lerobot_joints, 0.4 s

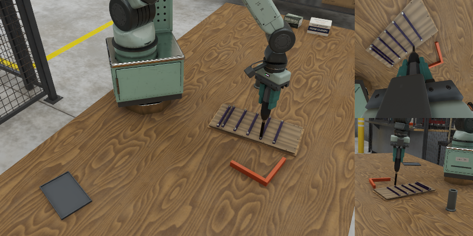R joints -33 43 23 103 -29 37 -38, 327 342 172, 5 1 -100, 93 36 5, 30. Camera 1068 -148 809, -74 19 -65, 24 97 1
{"j1.pos": -32.8, "j2.pos": 42.6, "j3.pos": 22.8, "j4.pos": 103.5, "j5.pos": -28.7, "j6.pos": 37.3, "j7.pos": -38.5, "grip.pos": 32}

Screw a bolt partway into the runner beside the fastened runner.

{"j1.pos": -30.2, "j2.pos": 44.8, "j3.pos": 24.9, "j4.pos": 100.3, "j5.pos": -26.6, "j6.pos": 40.4, "j7.pos": -42.1, "grip.pos": 0}
